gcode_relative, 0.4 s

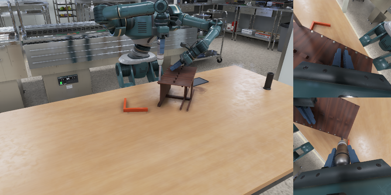R 505 -146 322, 1 1 -100, 97 -23 0, 34. L 406 -1 170, -38 -67 -63, -87 50 -1, 9. Base. Camera 1476 -726 621, -79 41 -45, 46 89 0

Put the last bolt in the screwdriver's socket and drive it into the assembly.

T1 G91 G1 X0.0 Y0.0 Z0.0 A0.0 B0.0 C0.0 S0.0
T2 G91 G1 X0.0 Y0.0 Z0.0 A0.0 B0.0 C0.0 S9.6
